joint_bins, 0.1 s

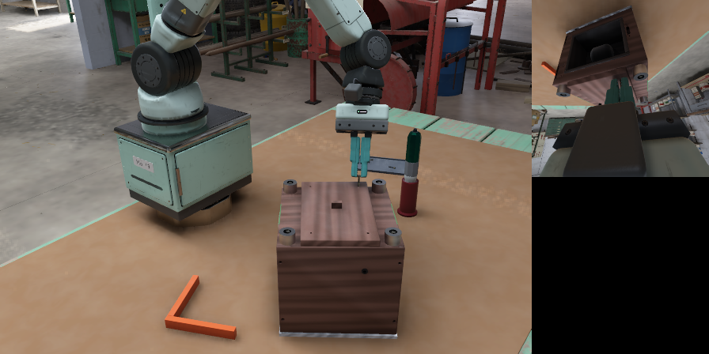R joints -10 33 14 114 -56 45 -53, 460 34 224, 24 -41 -88, 87 50 0, 6. Camera 890 -694 634, -61 66 -45, 75 66 -4

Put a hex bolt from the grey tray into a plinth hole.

128 128 128 128 128 128 128 0
